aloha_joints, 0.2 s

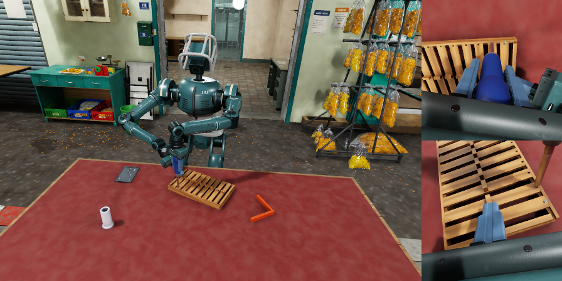R joints 57 37 -84 103 -118 28 0, 471 20 823, 32 74 -59, 92 -40 0, 0. L joints 88 9 -86 60 -93 91 20, 561 32 923, 0 0 -100, -53 -85 0, 36. Torso joints 359. Base. Camera 1544 399 1625, -87 -18 -47, -22 98 3
[1.533, 0.150, -1.510, 1.055, -1.630, 1.595, 0.349, 0.32, 0.999, 0.641, -1.466, 1.794, -2.066, 0.496, -0.003, 0.00, 0.359, 0.000, 0.000, 0.000]

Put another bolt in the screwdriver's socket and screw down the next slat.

[1.530, 0.146, -1.513, 1.051, -1.634, 1.594, 0.349, 0.00, 1.000, 0.641, -1.467, 1.793, -2.064, 0.495, -0.005, 0.00, 0.359, 0.000, 0.000, 0.000]
